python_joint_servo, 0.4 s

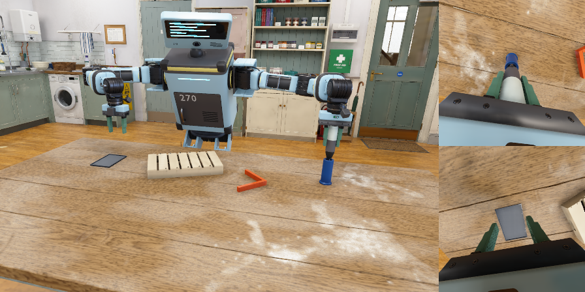R joints 117 60 -93 118 88 -87 57, 447 -284 133, 0 0 -100, -1 100 0, 60. L joints 107 73 -71 61 83 -96 -12, 485 658 168, 0 0 -100, 1 -100 0, 35. Torso joints 392. Base. Camera 1623 489 491, -93 -22 -31, -24 97 2
right.servo_j([2.045, 1.053, -1.626, 2.056, 1.533, -1.516, 0.997])
right.gripper.move(0.060)
left.servo_j([1.869, 1.269, -1.243, 1.060, 1.448, -1.676, -0.210])
left.gripper.move(0.035)
torso.move(0.392)
base.move(0.000, 0.000, 0.000)

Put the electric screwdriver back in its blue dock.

left.servo_j([1.836, 1.269, -1.245, 1.061, 1.456, -1.646, -0.208])
left.gripper.move(0.025)
